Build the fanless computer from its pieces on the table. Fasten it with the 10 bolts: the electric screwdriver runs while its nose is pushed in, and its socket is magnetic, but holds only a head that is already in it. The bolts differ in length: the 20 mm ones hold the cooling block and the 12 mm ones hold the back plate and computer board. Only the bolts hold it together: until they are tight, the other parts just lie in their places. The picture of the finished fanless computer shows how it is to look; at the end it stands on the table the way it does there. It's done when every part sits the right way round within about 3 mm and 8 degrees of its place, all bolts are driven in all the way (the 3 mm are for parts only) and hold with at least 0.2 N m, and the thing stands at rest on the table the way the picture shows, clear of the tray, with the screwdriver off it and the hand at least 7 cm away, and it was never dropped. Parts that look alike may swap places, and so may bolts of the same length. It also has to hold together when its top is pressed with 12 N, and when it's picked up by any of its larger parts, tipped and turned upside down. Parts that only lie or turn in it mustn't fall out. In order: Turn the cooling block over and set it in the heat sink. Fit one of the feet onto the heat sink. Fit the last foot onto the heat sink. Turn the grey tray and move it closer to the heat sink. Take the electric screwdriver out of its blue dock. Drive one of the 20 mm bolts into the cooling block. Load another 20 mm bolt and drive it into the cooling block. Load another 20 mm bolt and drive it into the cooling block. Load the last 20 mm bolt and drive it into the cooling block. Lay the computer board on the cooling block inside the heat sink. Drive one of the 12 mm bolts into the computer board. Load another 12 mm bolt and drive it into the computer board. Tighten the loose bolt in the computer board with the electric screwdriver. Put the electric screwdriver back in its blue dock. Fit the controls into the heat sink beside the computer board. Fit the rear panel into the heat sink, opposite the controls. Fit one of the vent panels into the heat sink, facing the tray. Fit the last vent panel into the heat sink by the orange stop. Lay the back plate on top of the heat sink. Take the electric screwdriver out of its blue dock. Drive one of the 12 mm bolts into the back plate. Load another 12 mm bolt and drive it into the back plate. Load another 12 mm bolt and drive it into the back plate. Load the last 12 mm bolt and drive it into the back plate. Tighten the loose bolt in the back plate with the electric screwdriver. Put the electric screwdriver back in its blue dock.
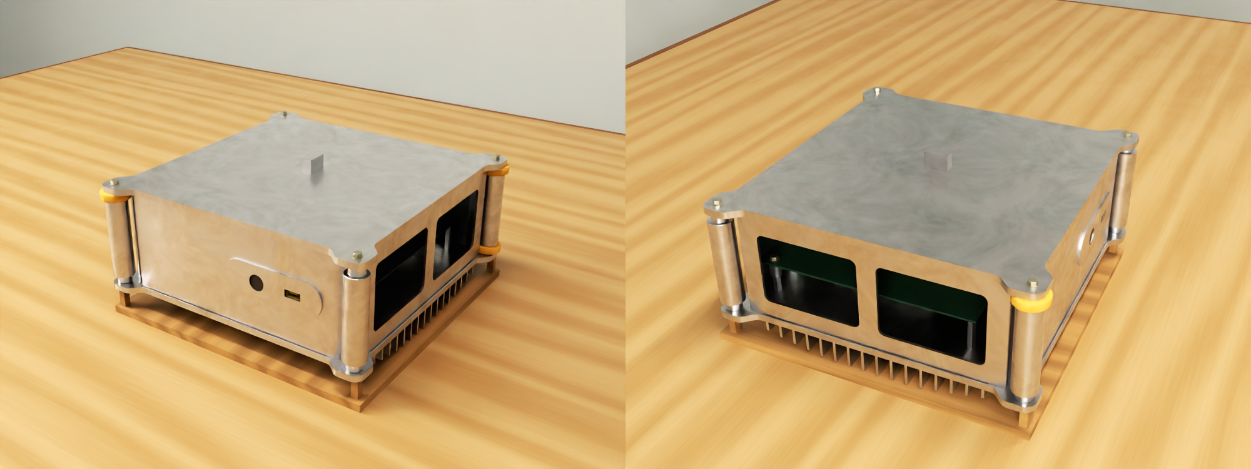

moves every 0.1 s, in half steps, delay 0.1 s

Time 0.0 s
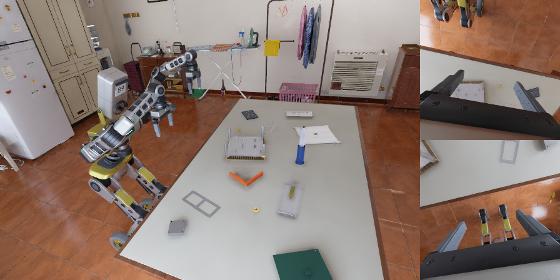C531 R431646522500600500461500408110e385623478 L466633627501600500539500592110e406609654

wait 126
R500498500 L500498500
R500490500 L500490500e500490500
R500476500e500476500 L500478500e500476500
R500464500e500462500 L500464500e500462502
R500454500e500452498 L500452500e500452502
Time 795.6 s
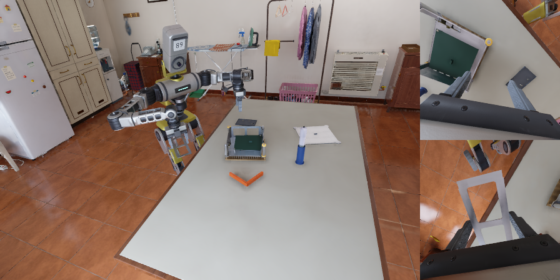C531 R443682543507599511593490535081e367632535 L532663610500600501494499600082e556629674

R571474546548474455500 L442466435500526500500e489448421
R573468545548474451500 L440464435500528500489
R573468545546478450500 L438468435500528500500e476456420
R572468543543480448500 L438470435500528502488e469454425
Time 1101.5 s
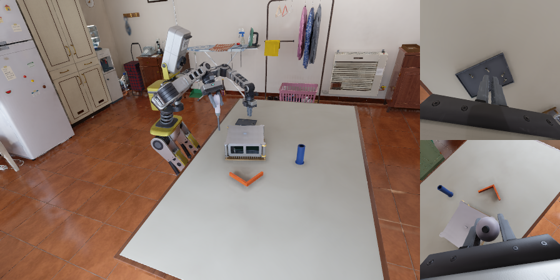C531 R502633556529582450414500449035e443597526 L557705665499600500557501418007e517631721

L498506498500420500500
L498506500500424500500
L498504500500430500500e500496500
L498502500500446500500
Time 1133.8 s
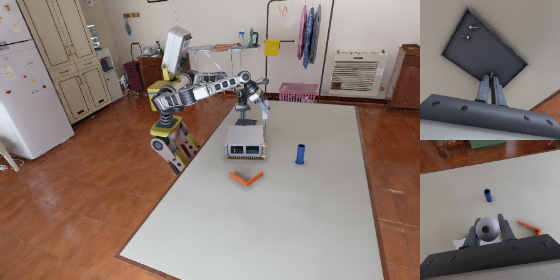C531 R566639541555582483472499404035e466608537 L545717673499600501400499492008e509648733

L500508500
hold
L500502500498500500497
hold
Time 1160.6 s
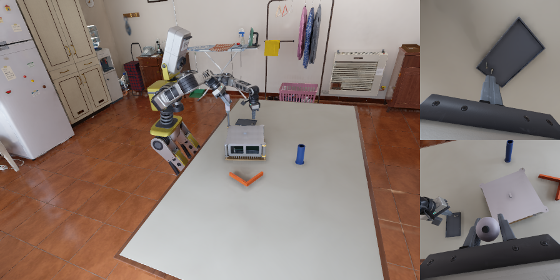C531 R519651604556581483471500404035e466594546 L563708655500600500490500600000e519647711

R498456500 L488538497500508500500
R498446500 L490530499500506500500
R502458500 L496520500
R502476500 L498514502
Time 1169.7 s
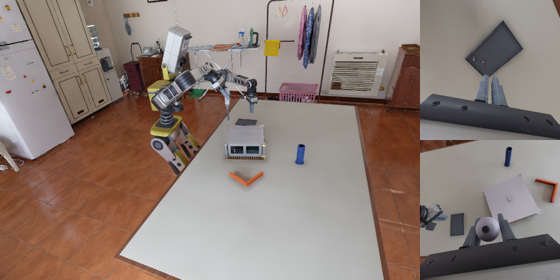C531 R519641604555582483471500404035e464591546 L561698666500600500477500597008e516642722

hold
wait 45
L501510494500506500500
L502520484500516500500
L504532474500524500500
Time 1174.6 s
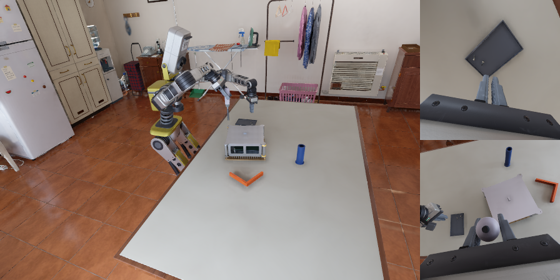C531 R519641604555582483471500404035e464591546 L562699665500600500479500598008e516642721

L505538469500528500500
L506532475500524500500
L504520484500518500500
L501510492
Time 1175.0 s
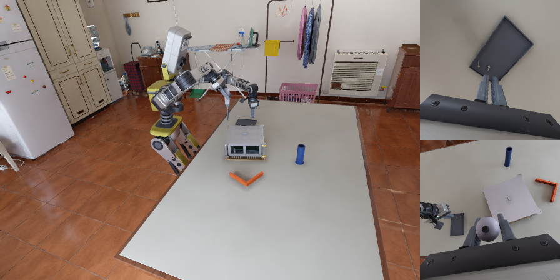C531 R519641604555582483471500404035e464591546 L563706660499600500497500600008e518645716

hold
hold
hold
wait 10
L500510500500502500500
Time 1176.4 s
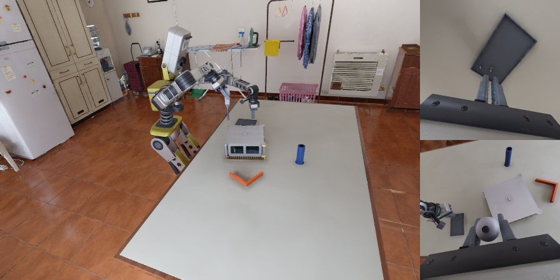C531 R519641604555582483471500404035e464591546 L563707659499600500500500600008e518646714

L498522500500504500500
L498534502500506500500
L500540502
L500536500500502500500
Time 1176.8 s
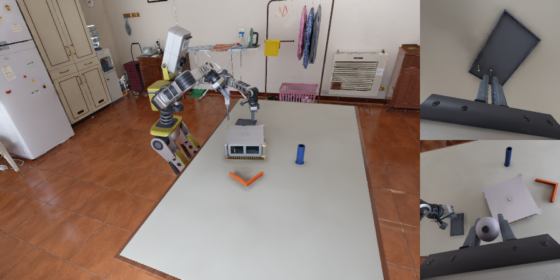C531 R519641604555582483471500404035e464591546 L563713659499600500503500600008e518647714

L500528500
L500518500
L500512500
L500506500
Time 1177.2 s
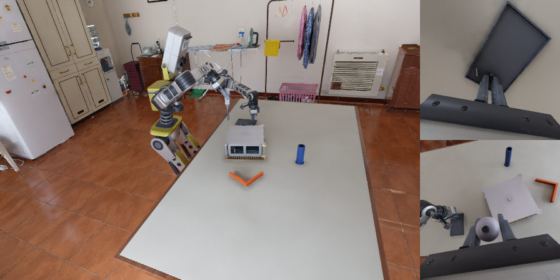C531 R519641604555582483471500404035e464591546 L563718659499600500504500600008e517650713

hold
L500504500500500500497
hold
L500504500500500500497
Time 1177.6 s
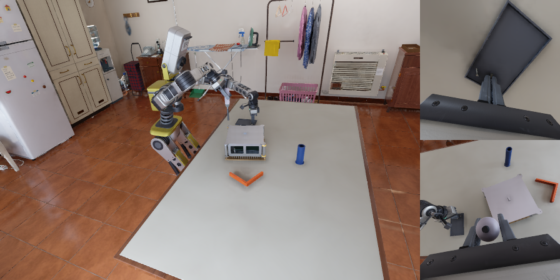C531 R519641604555582483471500404035e464591546 L563718659500600500504500600002e517650713

hold
hold
hold
hold
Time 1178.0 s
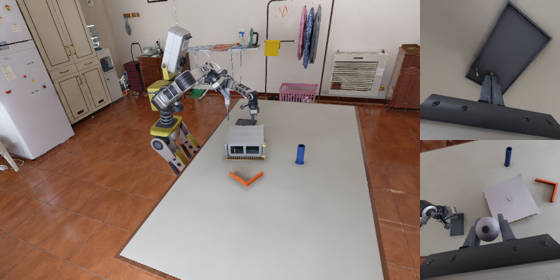C531 R519641604555582483471500404035e464591546 L563718659500600500504500600001e517650713

hold
hold
hold
hold
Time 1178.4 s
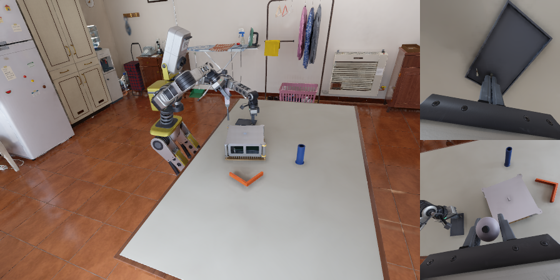C531 R519641604555582483471500404035e464591546 L563718659500600500504500600001e517650713

hold
L500504502500500500506
hold
hold
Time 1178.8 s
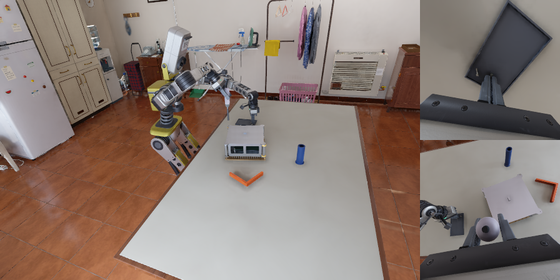C531 R519641604555582483471500404035e464591546 L563718659500600500504500600002e517650713

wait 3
R511500513500498500500 L498488500498498502500
R525502530500496500500e519496528 L498468496496496502500
R543506548500494500500 L489460485481482508500
R556510563500490500500 L472470475463464515500
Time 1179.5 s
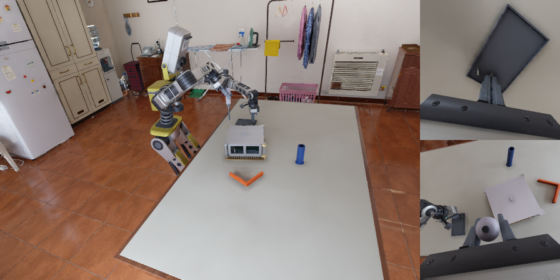C531 R522641607555582484473500404035e466591548 L563715659499600499503501600002e517649714

R556524561500490500500 L463482469452454525500
R545538550500492498500 L463486465450452529500
R527542530 L463484465453454535500
R511538513500498500500 L461484466453458538500
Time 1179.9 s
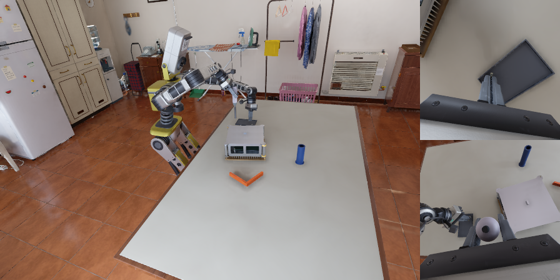C531 R533646619556582487479499402035e475594559 L556710652489593466470529591002e513652723

R502524504 L461482466456460542500
R498510500 L463482467456462544500
R498500500 L463482469458466548500
L463482471459468552500
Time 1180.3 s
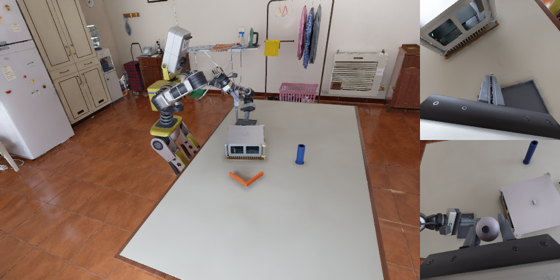C531 R535652621556582488480499402035e477596561 L548706645479571433434540564002e507659730

L463480471459474556500
L463480471459478558500
L463478467461482558500
L464478463465488555500
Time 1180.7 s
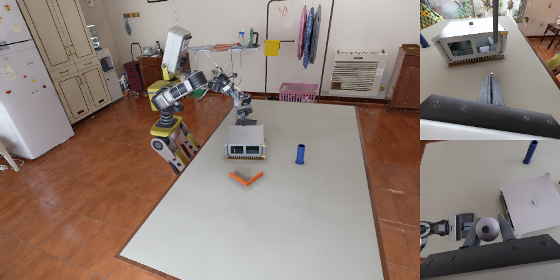C531 R535652621556582488480499402035e477596561 L540702638473537411410523538002e500667732

L468482455474494541500
L475488446486496523500
L481494452495498509500e504510480
L487496465498500502500
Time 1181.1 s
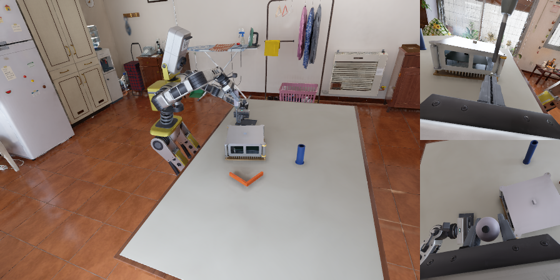C531 R535652621556582488479499402035e477596561 L533698629471511405404501529002e497675728

L494496482
hold
L500500500
hold
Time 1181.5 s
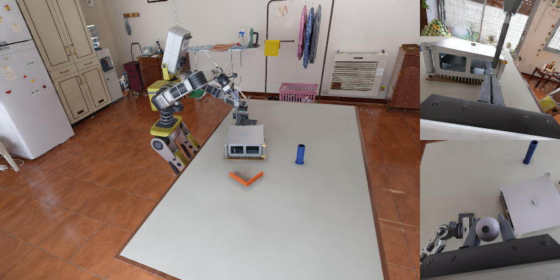C531 R535652621556582488479499402035e477596561 L532697624471510405404500529002e498676726

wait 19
R500500504
R503502510
R505502516
R505500516
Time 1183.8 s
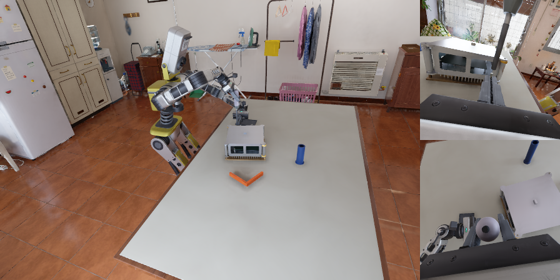C531 R535653622556582488479499402035e478596562 L532697624471510405404500529002e498676726

R505502512
R505504508
R502506504
R500506502
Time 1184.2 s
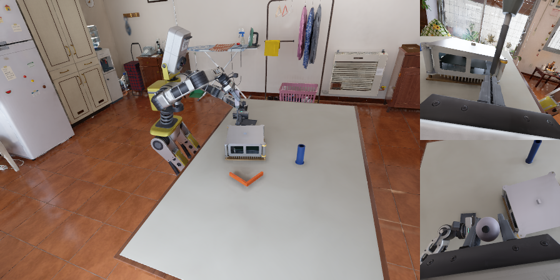C531 R536653624556582488479499402035e479597565 L532697624471510405404500529002e498676726

R498508500
R498510500
R500510500
R500512500
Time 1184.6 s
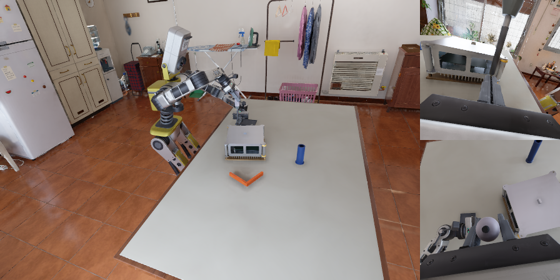C531 R536655624557581488479499402035e479597565 L532698624471510405404500529002e498676726

R498514500
R498514498
R498512498 L500492498498500500506
hold
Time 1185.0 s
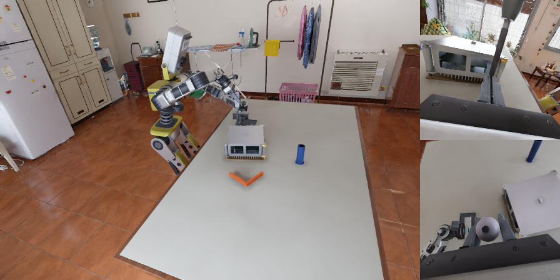C531 R536656624557581488480499402035e479598565 L532698624471511405404500529002e498676726

R500504500
R500500502
R500500502
R500500502 L500498500498500500500
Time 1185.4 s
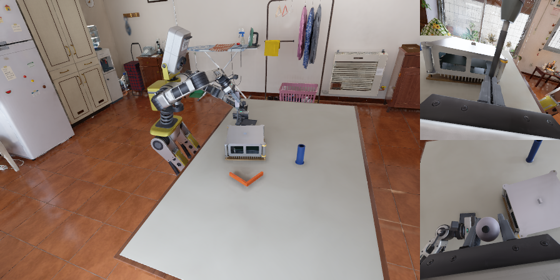C531 R536656624557581487479499402035e480598565 L532697624471510405404500529002e498676726

hold
hold
hold
hold
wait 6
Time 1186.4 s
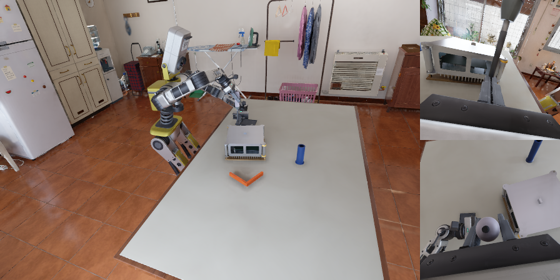C531 R536656624557581487479499402035e480598565 L532698624471510405404500529002e498676726

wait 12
L500498500500500500514
L500498498500500500509
hold
hold
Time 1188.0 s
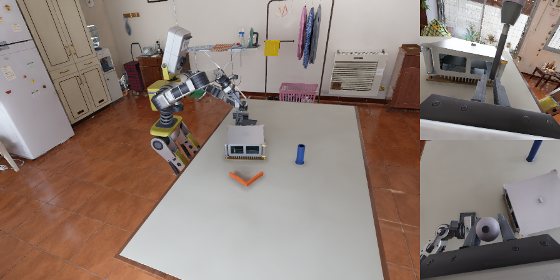C531 R536656624557581487479499402035e480598565 L532697624471510405404500529011e498676726

R498494500
R498492500 L500504504
R498492498 L503504508
R500490498 L505504514
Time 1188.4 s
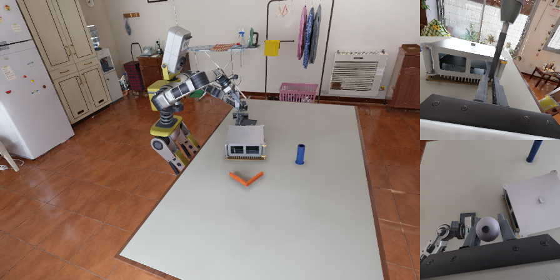C531 R536656624557581488480500402035e480598565 L532697624471510405404500529011e498676726

R500488498 L506504520
R504472498 L509500533502498504500
R511448493 L519496548509494507500
R528434479502498500500 L526492546522482516500
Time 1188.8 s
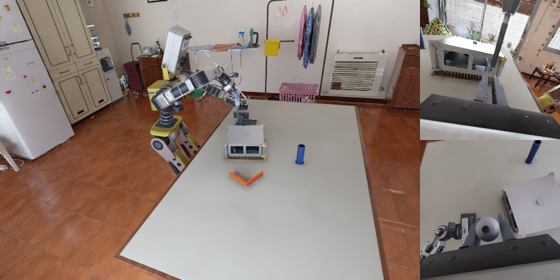C531 R537651624556582488479499402035e479597564 L534698630472511405404498528011e497675728

R549438463500494500500 L531488531539468529500
R566460452500492500500 L532488517546458536500
R577482447500490498500 L531488513544452538500
R577498447500490498500 L529490513537452535500
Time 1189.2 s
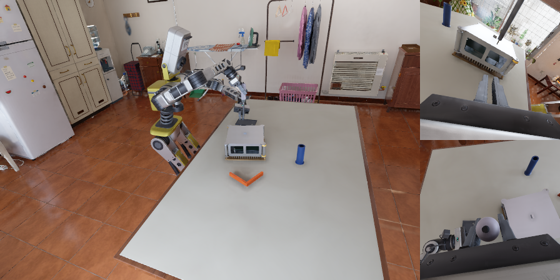C531 R548641616556582491484500401035e477596561 L540696636491534406404473499011e497664739

R571498447500490498500 L527492512531452531500
R564498452500490500500 L525494512527454528500
R558498456500492500500 L523496512527456528500e524430500
R555500463500492498500 L521502512527458528500
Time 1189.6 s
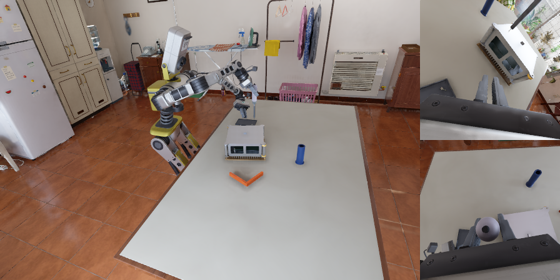C531 R564640604557582495491500400035e479601559 L546694639512555417419457460011e501649743

R551500465500492498500 L521504512527458530503
R540498472500494500500 L522510516531452535500
R528500479500496500500 L524516518536448541497
R515498491 L524522520538446545500e541472446
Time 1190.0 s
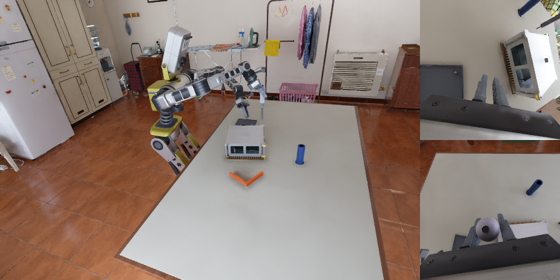C531 R573641598557582498496500400035e481605560 L551696642521576438449454427012e506639740

Re498496502 L520526520538448547497
R498498500 L520528518540448542500
L518530518542446538497
L518528520543448532500
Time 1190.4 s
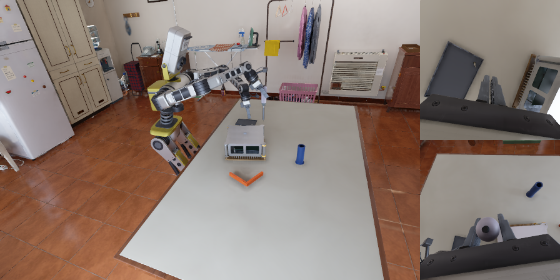C531 R575641597558582498497500400035e481605561 L555702646511595470496470405000e515634727

L516524521540452524500
L511516515532464515500
L507510507519476508500
L502506504510488503500
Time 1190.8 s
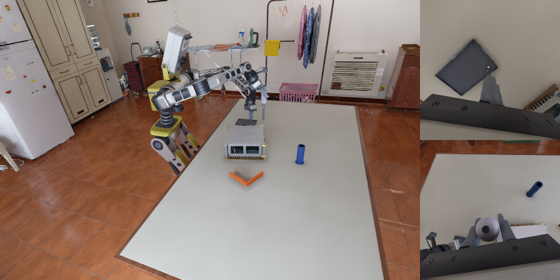C531 R575641597558582498497500400035e481606561 L558706650500600498529498404000e521633711

L500502502
hold
hold
hold
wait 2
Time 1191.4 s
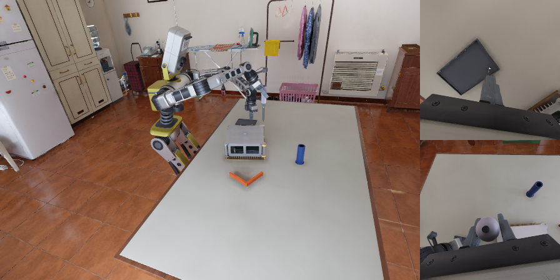C531 R575641597558582498497500400035e481606561 L558707650499600500532501405000e521633708

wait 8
R500502500
R498506500
R498508500
R498508500
R498508502
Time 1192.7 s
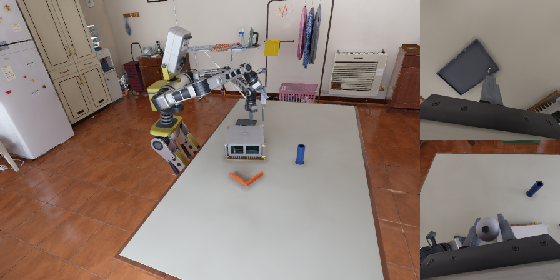C531 R574642597558582498497500400035e481606561 L558707650499600500532501405000e521633708

R498508502
R500506500
R500506500
R498506500
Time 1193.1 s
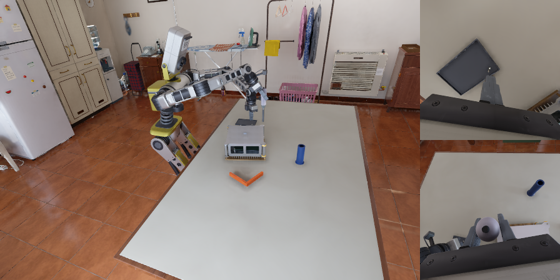C531 R574644597558582498497500400035e482607560 L558707650499600500532501405000e521633708

R498508502
R498508500
R498508500
hold
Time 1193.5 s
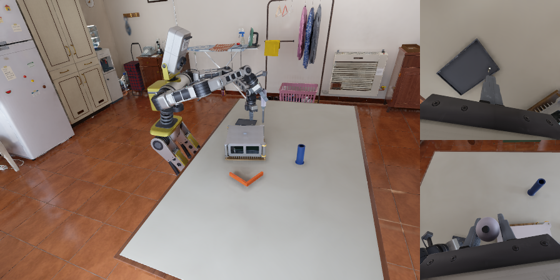C531 R574646597558582498497500400035e482608560 L558707650499600500532501405000e521633708

R500502500
R500502500
R498502500
R498502500
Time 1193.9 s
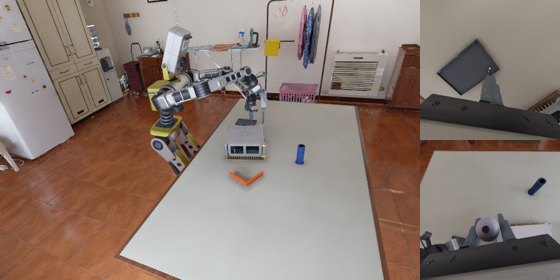C531 R574647597558582498497500400035e482608559 L558707650499600500532501405000e521633708

hold
R500500500
R500500500
R498502500
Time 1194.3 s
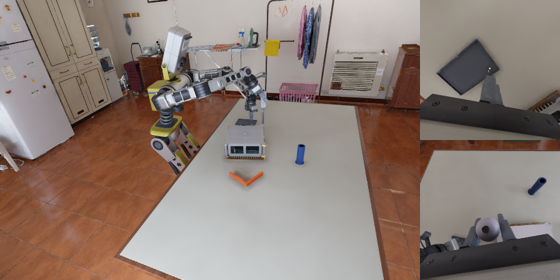C531 R574648597558582498497500400035e482608559 L558707650499600500532501405000e521633708

R498504500
R500508500
R500512500
R500516500
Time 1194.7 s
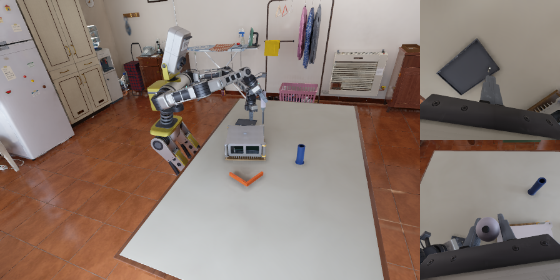C531 R574648597558581498497500400035e482608559 L558706650499600500532501405000e521633708

R500518500
R500518500
hold
hold
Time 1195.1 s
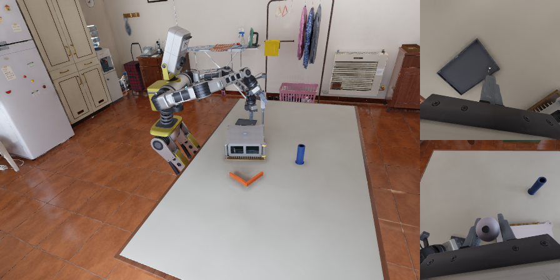C531 R574649597558581498497499400035e482609559 L558706650499600500532501405000e521633708

R500504500
hold
hold
R500508500
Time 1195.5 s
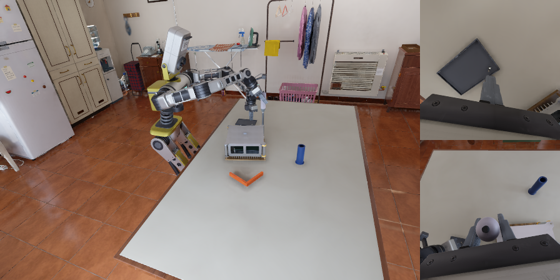C531 R574650597558581498497500400035e482609559 L558707650499600500532501405000e521633708

hold
R498508500
hold
hold
